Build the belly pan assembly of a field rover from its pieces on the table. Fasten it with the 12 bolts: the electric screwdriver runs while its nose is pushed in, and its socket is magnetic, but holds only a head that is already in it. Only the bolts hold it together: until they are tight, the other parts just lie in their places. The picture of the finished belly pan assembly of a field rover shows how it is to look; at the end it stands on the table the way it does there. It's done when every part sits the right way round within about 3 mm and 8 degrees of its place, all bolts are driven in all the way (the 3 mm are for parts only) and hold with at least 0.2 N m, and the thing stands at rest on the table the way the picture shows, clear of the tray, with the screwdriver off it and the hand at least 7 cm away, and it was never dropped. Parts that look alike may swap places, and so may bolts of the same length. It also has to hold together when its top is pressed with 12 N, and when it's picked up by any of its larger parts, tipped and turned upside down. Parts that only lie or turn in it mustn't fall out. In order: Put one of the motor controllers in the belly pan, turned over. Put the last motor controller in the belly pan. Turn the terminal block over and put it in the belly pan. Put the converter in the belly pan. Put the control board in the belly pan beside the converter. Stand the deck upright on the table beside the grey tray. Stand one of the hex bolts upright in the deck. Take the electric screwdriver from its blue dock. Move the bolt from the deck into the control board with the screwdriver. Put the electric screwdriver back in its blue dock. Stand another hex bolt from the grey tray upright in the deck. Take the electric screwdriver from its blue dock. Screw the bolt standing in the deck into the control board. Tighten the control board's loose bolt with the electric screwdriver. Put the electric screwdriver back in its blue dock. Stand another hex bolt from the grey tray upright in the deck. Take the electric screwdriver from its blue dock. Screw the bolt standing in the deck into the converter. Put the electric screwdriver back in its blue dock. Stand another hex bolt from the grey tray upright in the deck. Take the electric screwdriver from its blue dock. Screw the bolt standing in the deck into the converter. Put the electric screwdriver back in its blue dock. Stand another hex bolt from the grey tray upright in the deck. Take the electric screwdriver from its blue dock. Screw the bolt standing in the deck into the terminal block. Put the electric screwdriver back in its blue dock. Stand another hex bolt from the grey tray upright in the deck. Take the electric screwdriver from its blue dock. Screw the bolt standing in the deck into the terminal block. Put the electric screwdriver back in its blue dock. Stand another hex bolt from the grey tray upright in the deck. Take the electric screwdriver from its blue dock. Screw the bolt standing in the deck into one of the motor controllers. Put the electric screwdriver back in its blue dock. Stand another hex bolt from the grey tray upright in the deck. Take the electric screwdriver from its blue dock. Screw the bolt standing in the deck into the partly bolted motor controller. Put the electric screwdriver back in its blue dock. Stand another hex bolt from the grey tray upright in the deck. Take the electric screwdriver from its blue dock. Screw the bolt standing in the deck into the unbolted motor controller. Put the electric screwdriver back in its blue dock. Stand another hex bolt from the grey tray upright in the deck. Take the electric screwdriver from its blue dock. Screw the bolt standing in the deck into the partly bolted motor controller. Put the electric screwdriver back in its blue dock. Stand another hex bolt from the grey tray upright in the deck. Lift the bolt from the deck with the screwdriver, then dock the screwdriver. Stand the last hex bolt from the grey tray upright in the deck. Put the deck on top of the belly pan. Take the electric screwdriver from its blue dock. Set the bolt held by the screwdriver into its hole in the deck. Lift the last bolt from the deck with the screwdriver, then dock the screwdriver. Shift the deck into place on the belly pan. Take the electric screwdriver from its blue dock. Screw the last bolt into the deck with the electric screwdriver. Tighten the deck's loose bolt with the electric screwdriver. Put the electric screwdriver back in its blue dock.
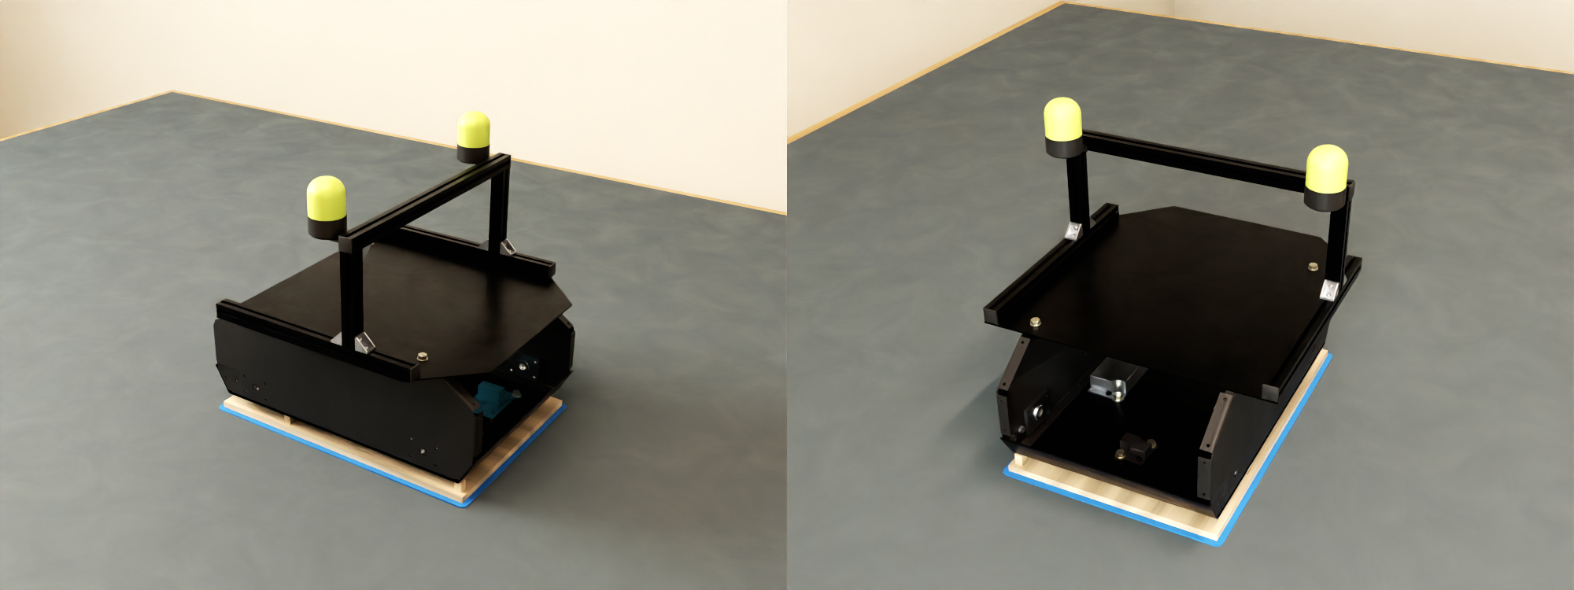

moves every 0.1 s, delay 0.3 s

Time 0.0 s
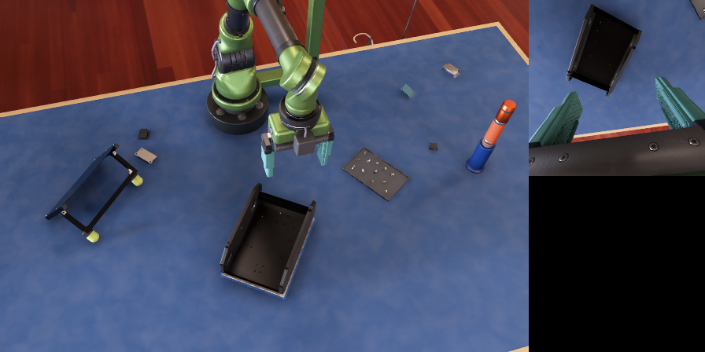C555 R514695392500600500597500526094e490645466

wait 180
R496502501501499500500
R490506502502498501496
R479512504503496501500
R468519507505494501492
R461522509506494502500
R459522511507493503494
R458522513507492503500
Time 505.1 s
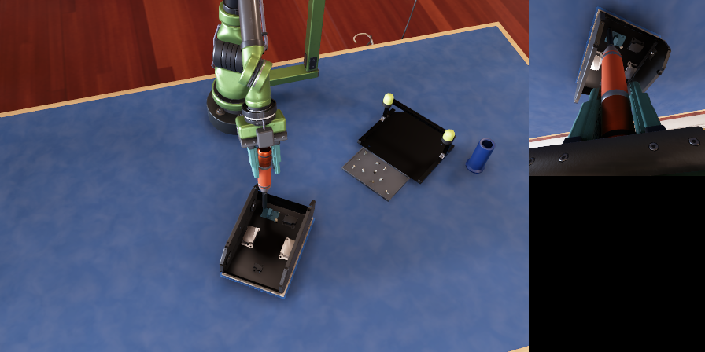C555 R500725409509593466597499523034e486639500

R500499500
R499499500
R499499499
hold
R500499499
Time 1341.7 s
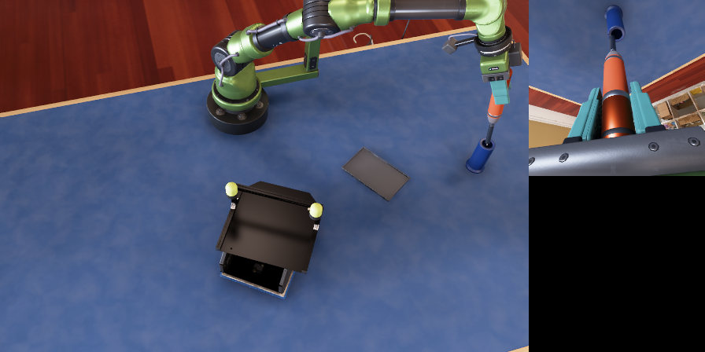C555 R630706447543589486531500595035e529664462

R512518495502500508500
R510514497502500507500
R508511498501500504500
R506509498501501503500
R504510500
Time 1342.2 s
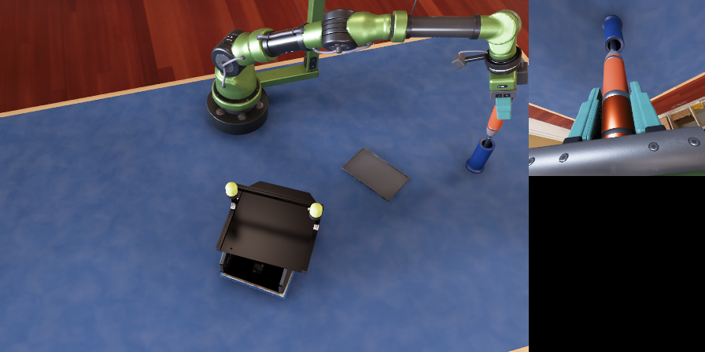C555 R636718446533594490529500596035e541677464

R502511500500500501500
R500510498
R500510499
R500507500
R500504501
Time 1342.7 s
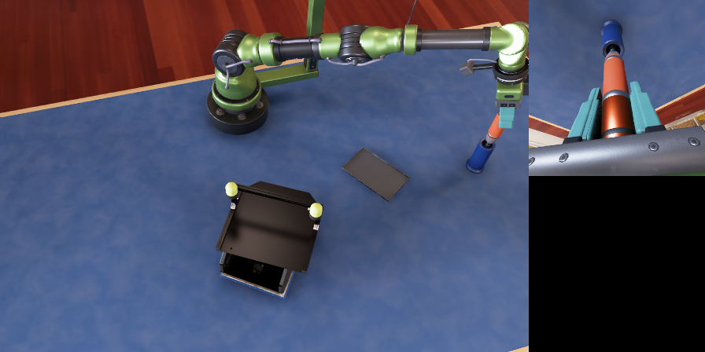C555 R639725446528596491529500596035e550690470

R500501500
R500500500
hold
hold
hold
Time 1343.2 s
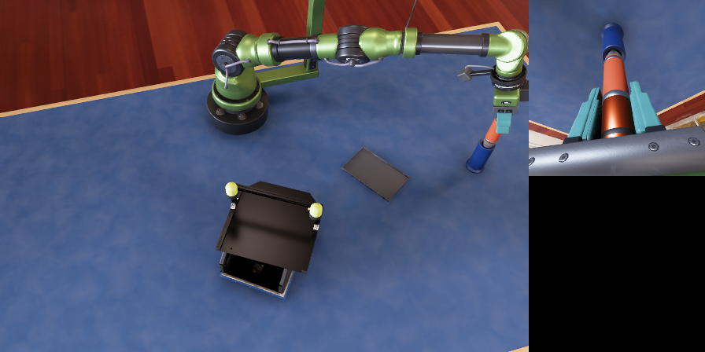C555 R639729446528596492529500596035e548688467

R500500500500500500517
hold
hold
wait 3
R500497500
R501490499
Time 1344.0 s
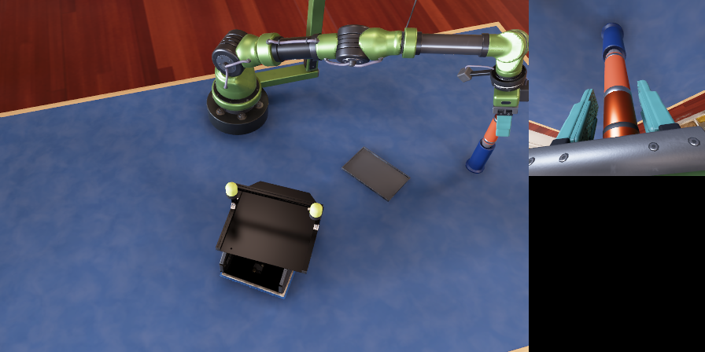C555 R638729446528596492529500596052e548687467

R499483500e514520518
R494475503e503500510
R489470504
R487470503
R489476504
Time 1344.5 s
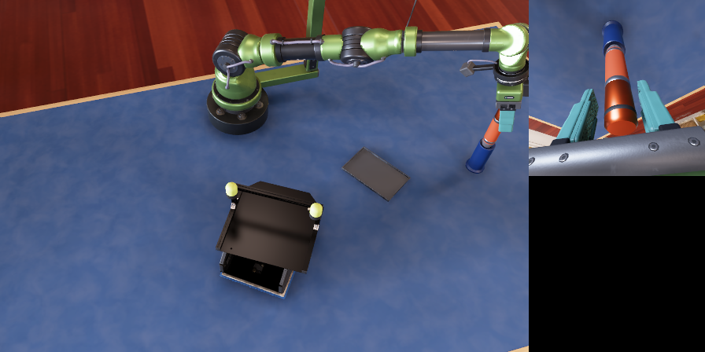C555 R638723446528596492529500596052e551692471

R494487503
hold
R500500500
hold
hold
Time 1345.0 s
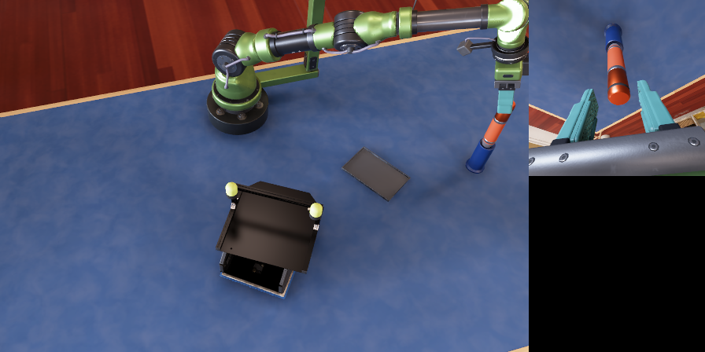C555 R633711448528596492529500596052e546681470

hold
hold
hold
hold
hold
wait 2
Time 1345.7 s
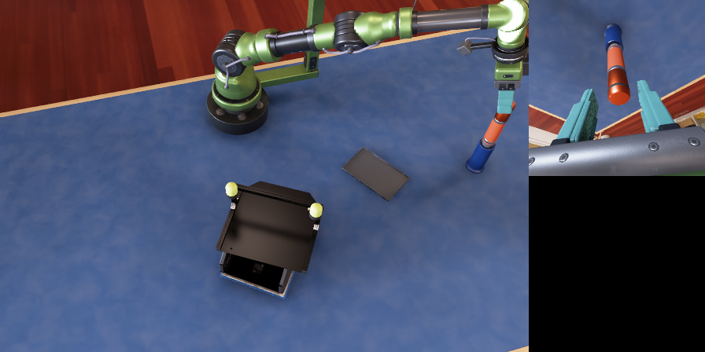C555 R633711448528596492529500596052e546681470

R498499498500502500500
R492498494500506501500
R484495487500512501500
R475493477501519502500
R468492471502525502503
R463492468502529502500
R460492468502531502500
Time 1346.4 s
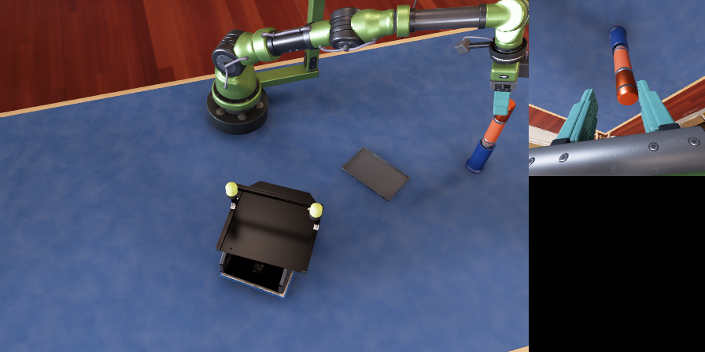C555 R630710445526596489539500592052e542676468

R459493470502531502500
R459495471502531503495e479487490
R458497471503532502500
R457498472503532501494
R456498475503532501504
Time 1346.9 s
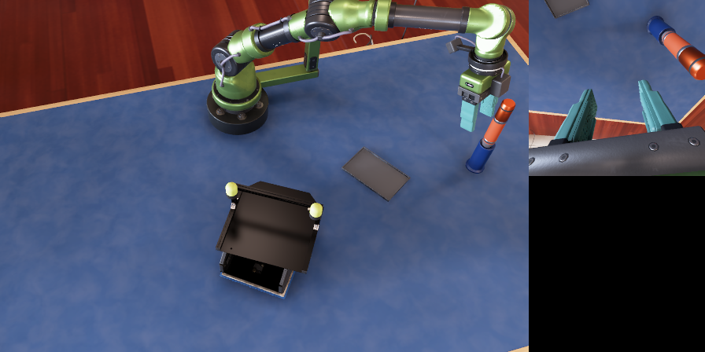C555 R610706428514597481581499559055e528664461

R457499477503532501490
R456500479503532500500
R455501480503533500500
R455502481504533500500
R455504482503533499500
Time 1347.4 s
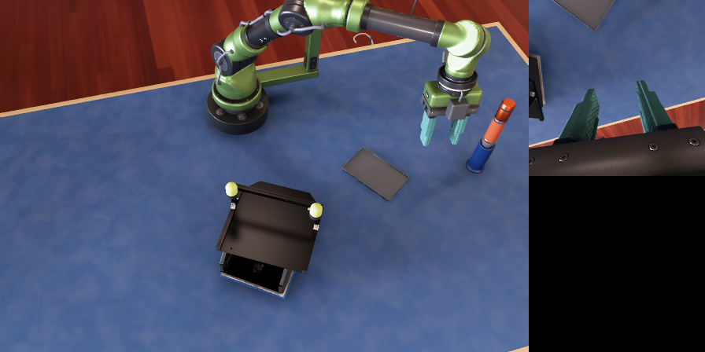C555 R586705413501598482600500501049e516657458

R453504484503533499500
R453504485503533498500
R453504485502533498500
R454506486502533498500
R455508489502534498500
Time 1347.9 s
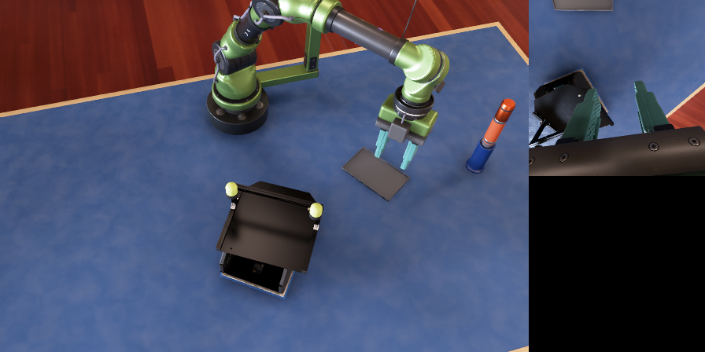C555 R561706403494599491581500442045e504652458

R456510490501534498500
R457511491501533497500
R458513492501532497500
R460515493500531497500
R465514494499528498500
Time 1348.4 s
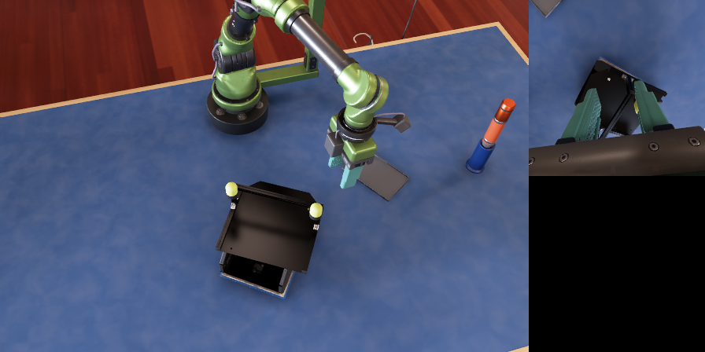C555 R535710396495600498529500404045e494647461

R475510496500520499500
R485506498500512499500
R493502499
hold
hold
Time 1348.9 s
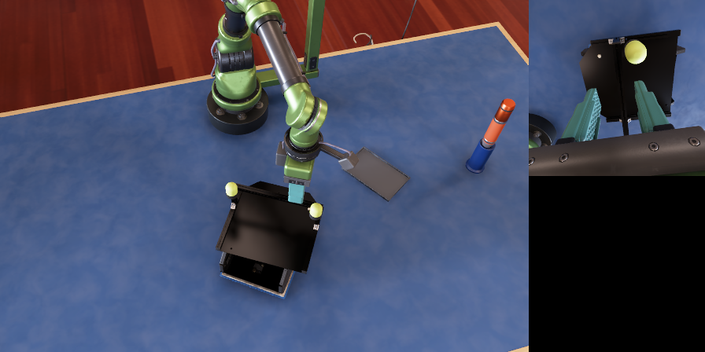C555 R516717393500600500476500403045e488645464

hold
hold
hold
hold
hold
hold
